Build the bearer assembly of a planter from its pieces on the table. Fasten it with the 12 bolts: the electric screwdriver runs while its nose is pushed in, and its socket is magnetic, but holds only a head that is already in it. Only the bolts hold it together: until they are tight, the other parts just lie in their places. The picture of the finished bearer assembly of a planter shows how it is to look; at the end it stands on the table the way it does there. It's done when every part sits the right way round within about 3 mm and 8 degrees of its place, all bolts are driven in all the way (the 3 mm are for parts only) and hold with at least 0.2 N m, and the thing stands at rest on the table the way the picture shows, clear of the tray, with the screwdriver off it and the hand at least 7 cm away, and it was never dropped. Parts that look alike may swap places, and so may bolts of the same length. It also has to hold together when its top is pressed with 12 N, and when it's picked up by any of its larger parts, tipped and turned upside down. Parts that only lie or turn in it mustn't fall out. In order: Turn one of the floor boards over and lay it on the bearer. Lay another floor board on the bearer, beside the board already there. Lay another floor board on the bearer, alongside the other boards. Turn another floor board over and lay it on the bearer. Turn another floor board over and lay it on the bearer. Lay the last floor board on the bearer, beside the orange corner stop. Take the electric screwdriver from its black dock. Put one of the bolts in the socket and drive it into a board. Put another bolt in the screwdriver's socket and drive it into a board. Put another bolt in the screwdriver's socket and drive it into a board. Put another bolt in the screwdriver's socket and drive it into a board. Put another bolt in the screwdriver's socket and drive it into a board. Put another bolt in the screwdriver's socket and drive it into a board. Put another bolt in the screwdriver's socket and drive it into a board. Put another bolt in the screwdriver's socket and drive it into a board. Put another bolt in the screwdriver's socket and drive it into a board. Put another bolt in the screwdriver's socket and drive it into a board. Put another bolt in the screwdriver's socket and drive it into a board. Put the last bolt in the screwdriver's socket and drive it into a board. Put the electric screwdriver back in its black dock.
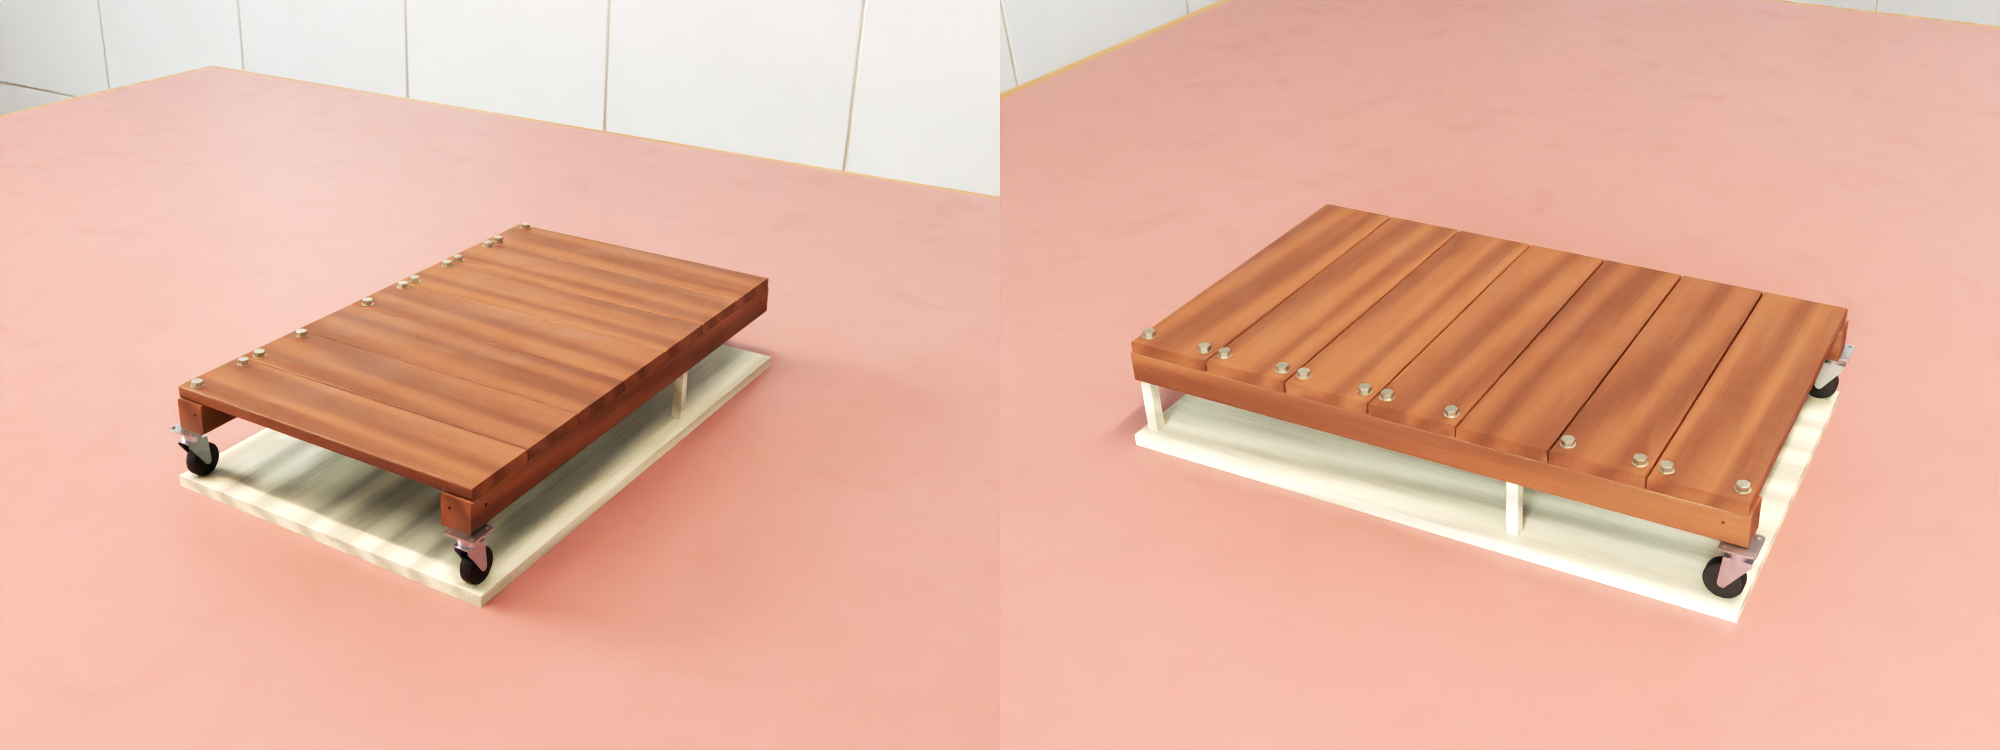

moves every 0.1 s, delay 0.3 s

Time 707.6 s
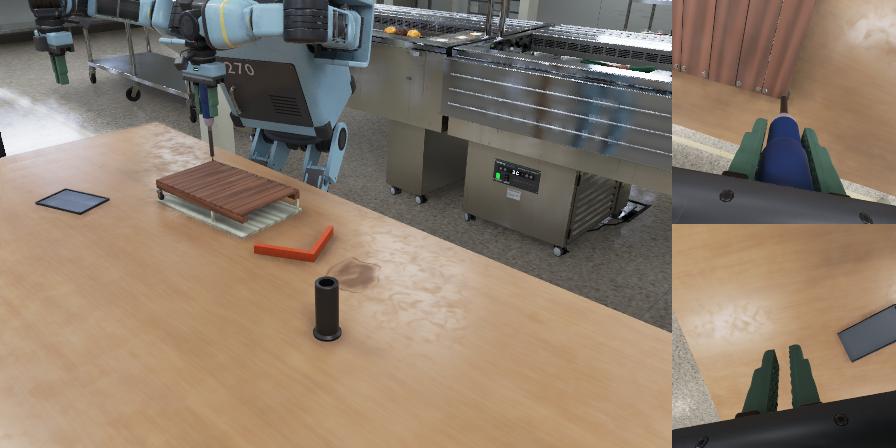C526 R320594651500600500574500432013e308550726 L418609628501600499421501561034e483546588

L500494500
hold
hold
hold
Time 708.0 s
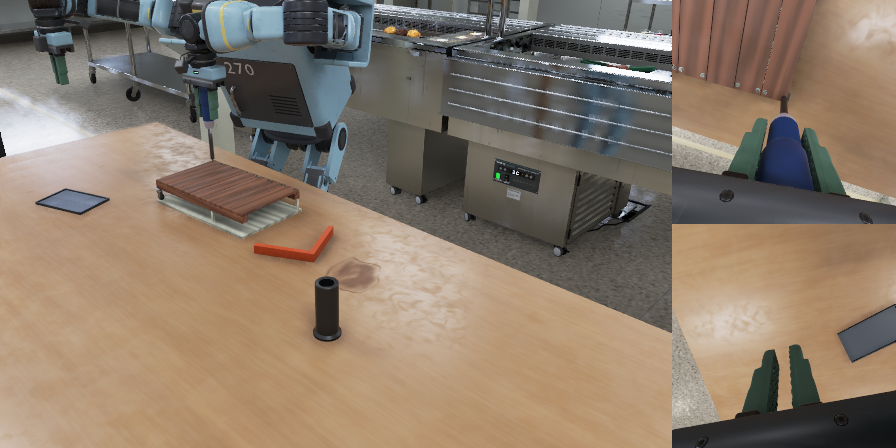C526 R320594651500600500574500432013e308550726 L418610627501600499421501561034e483547588

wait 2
L500501500
L500502500
L500502500
L500502500
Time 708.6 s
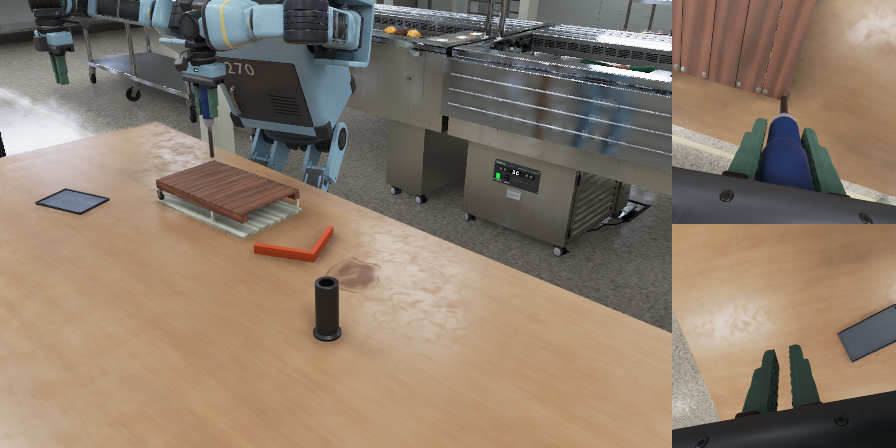C526 R320594651500600500574500432013e308550726 L418609627501600499421501561034e483547588

L500502500
L500502501
L500503500
L501504500
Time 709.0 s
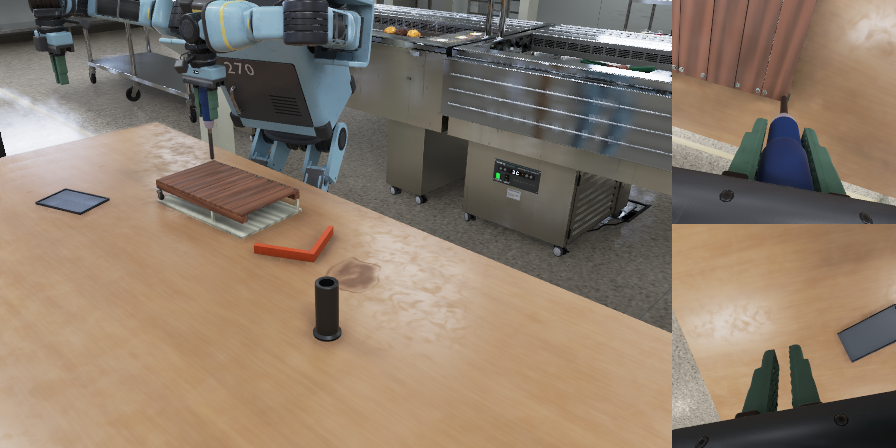C526 R320594651500600500574500432013e308550726 L418611627501600499421501561034e483547588

hold
L500499500
hold
hold
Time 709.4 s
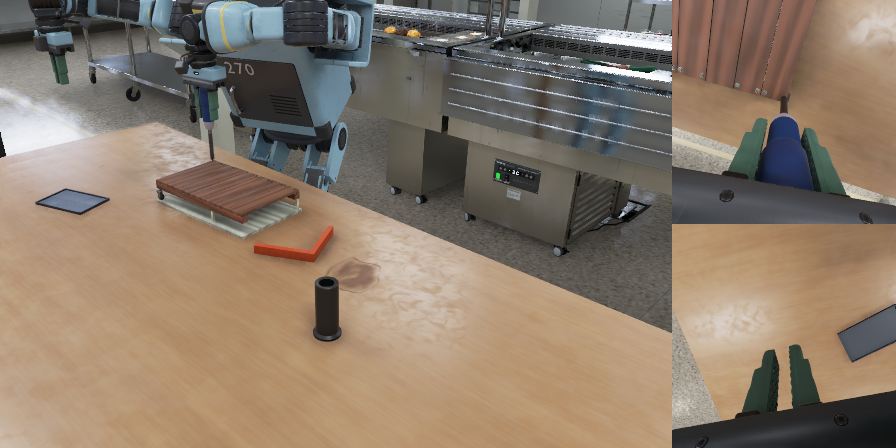C526 R320594651500600500574500432013e308550726 L418611628500600499421501561034e483548588

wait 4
L500502500
L500504500
L500505500
L500505500
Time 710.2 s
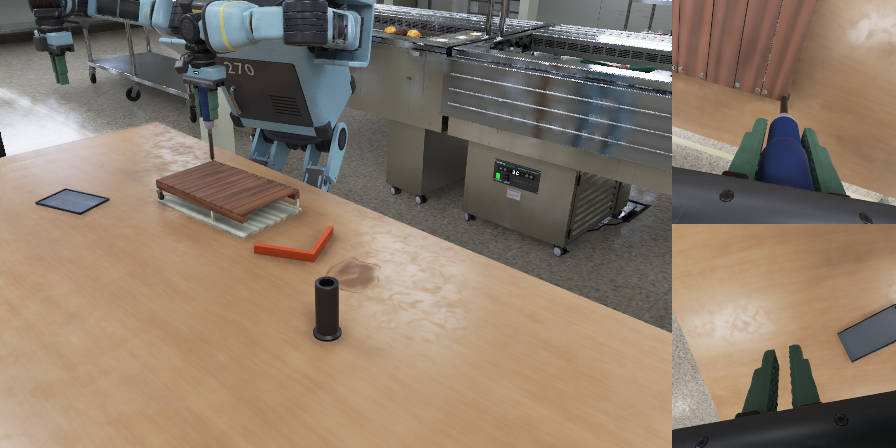C526 R320594651500600500574500432013e308550726 L418611628501600499421501561034e483548588

hold
L500504500
hold
hold
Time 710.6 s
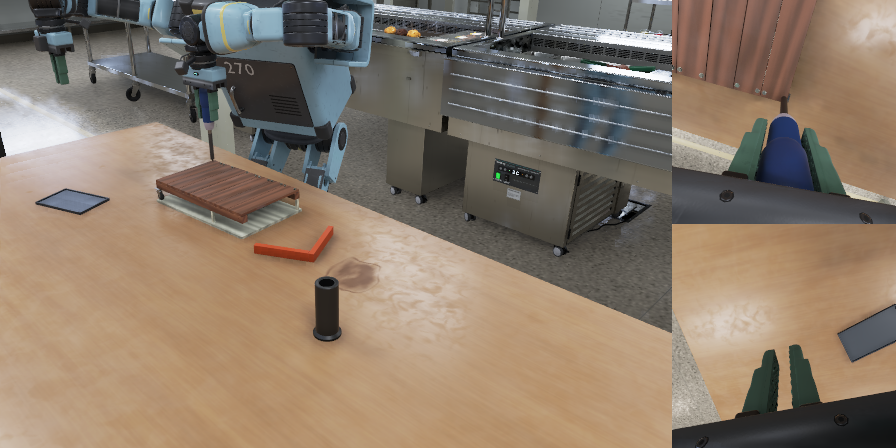C526 R320594651500600500574500432013e308550726 L418612628501600499421501561034e483548588

hold
L500504500e500511498
L500505500
hold
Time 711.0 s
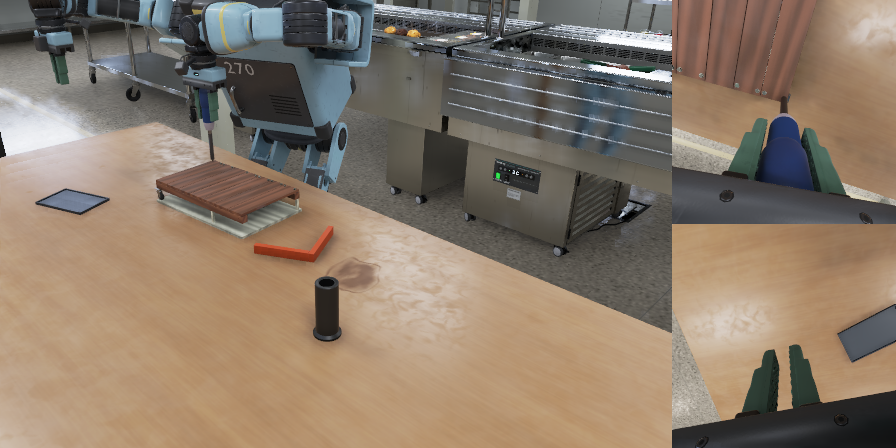C526 R320594651500600500574500432013e308550726 L418612628501600499421501561034e483548588

hold
hold
L500505500
hold
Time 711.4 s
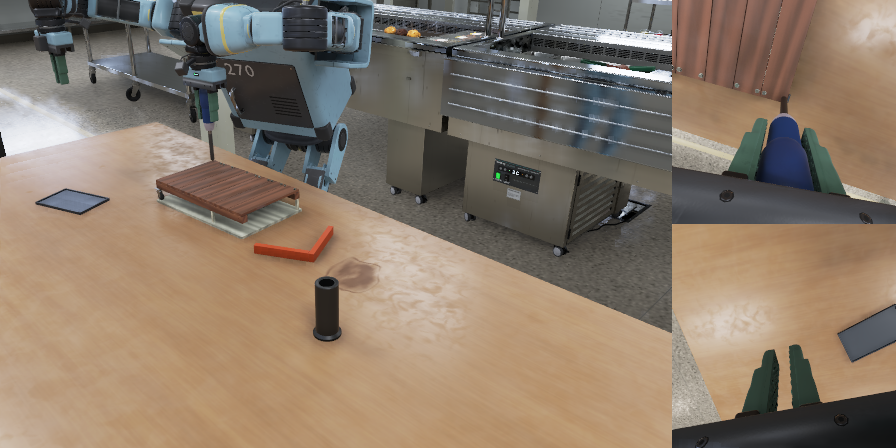C526 R320594651500600500574500432013e308551726 L418612628501600499421501561034e482550587

L500505500
hold
L500506500
L500505500500500500500
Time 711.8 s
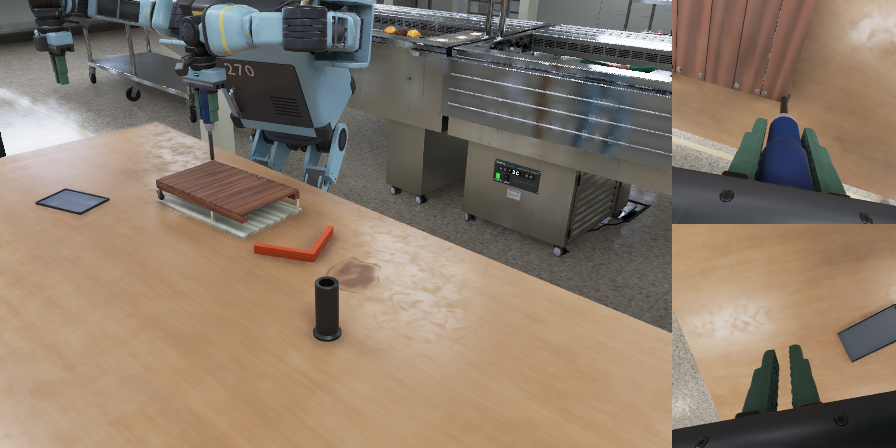C526 R320594651500600500574500432013e308551726 L418612628501600499421501561034e482551587

hold
hold
L501506500
hold
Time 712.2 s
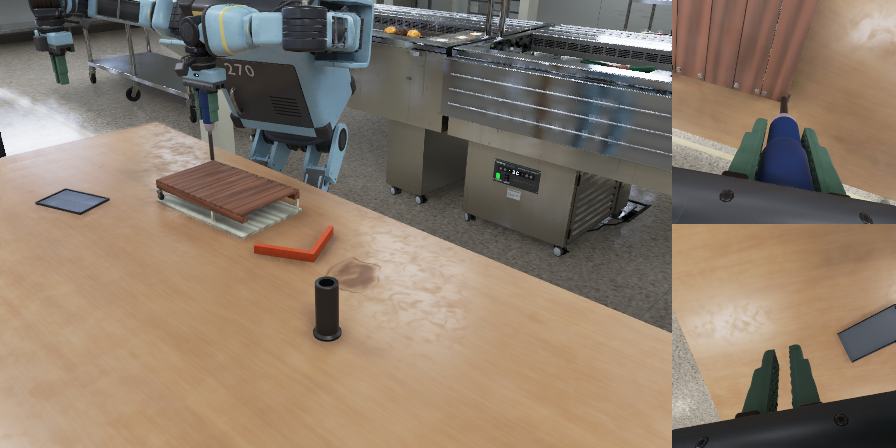C526 R320594651500600500574500432013e308551726 L418613628501600499420502561034e482551587

hold
hold
hold
hold
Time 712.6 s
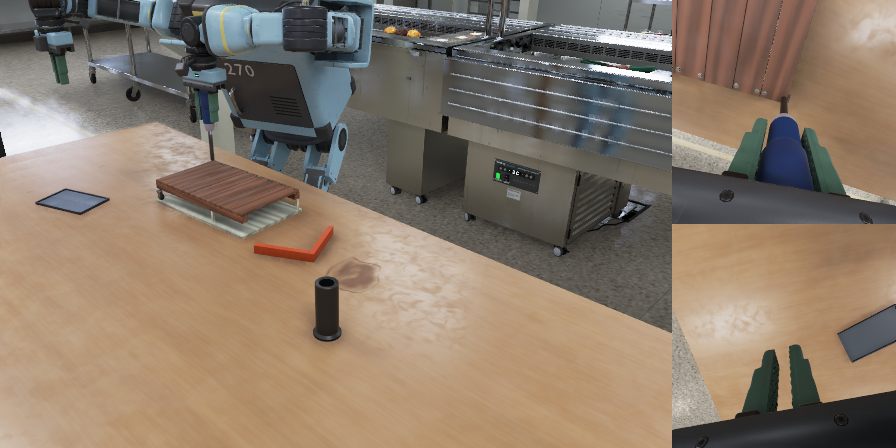C526 R320594651500600500574500432013e308551726 L418613628501600499420501561034e482551587

hold
hold
hold
L500505500
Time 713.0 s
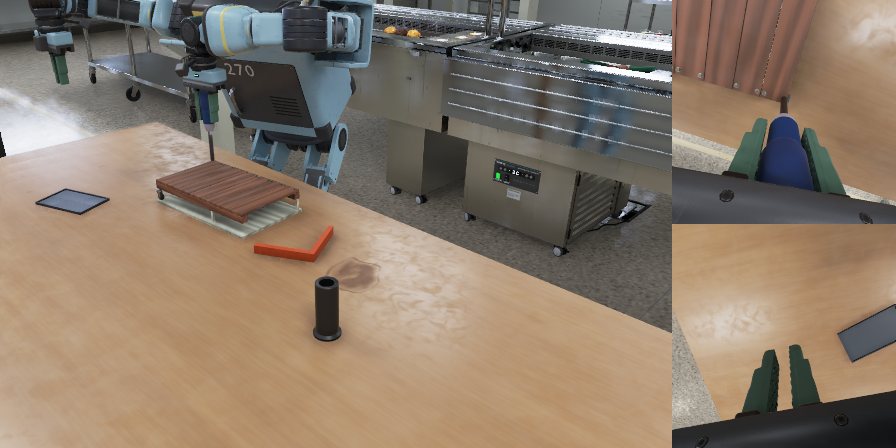C526 R320594651500600500574500432013e308551726 L418613628501600499420501561034e482551587

L500506499
hold
hold
hold
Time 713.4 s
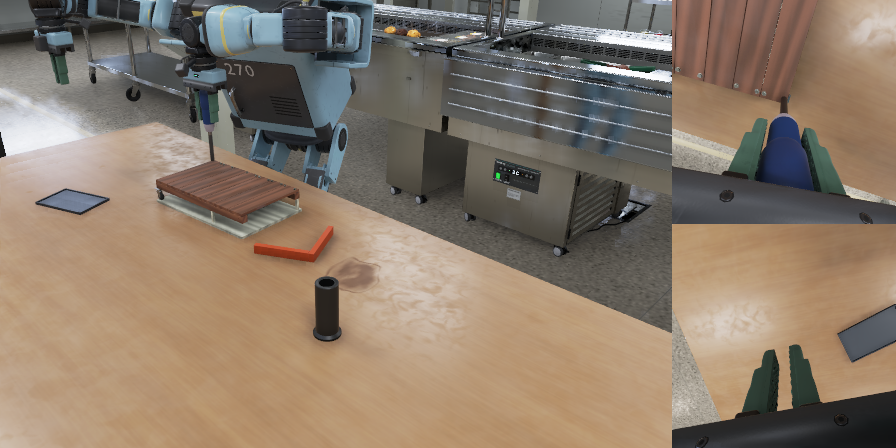C526 R320594651500600500574500432013e308551726 L418613628501600499420501561034e482551587

hold
hold
hold
hold
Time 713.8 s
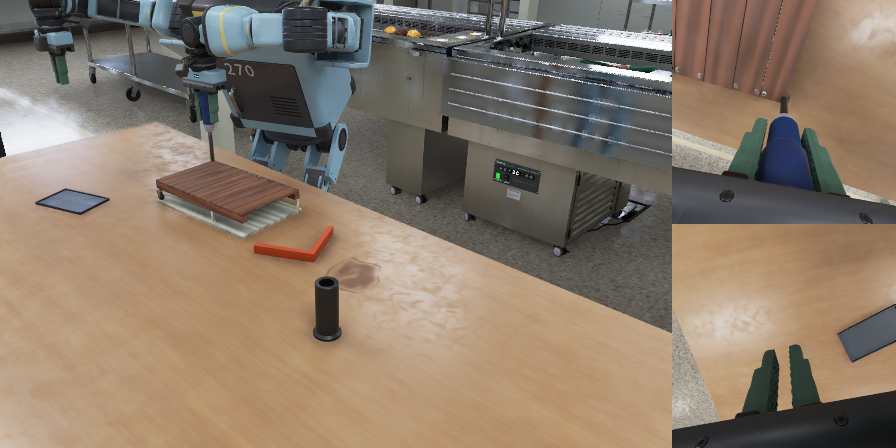C526 R320594651500600500574500432013e308551726 L418613628501600499421501561034e482551587

hold
L500506500
hold
hold
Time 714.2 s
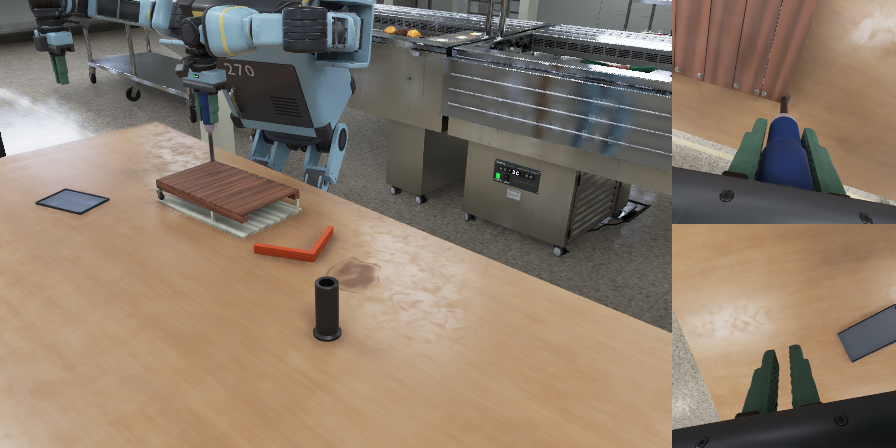C526 R320594651500600500574500432013e308551726 L418613628501600499420501560034e482551587

hold
hold
hold
hold
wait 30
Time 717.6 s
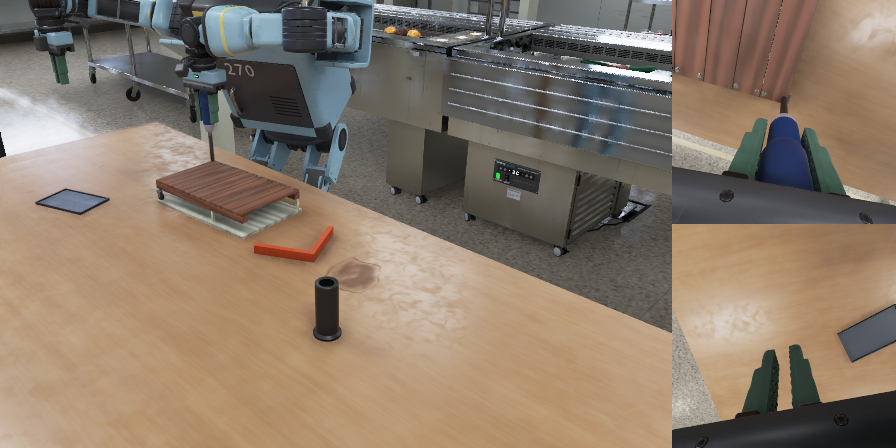C526 R320594651500600500574500432013e308551726 L418613628501600499420501561034e482551587

hold
hold
hold
hold
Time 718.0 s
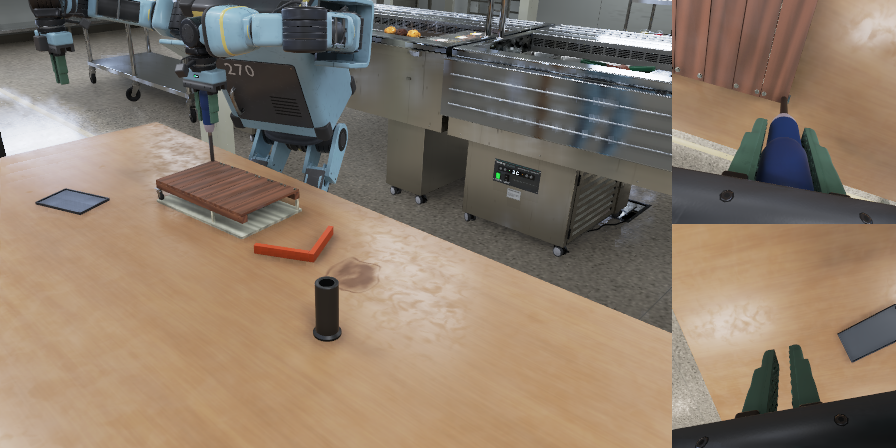C526 R320594651500600500574500432013e308551726 L418613628501600499420501561034e482551587

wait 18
L501505500
L501501499501500501500
L502496497503500502500
L504496494506500504500
L506497491509500507500
L509498489512500510500
L511500488513500511500
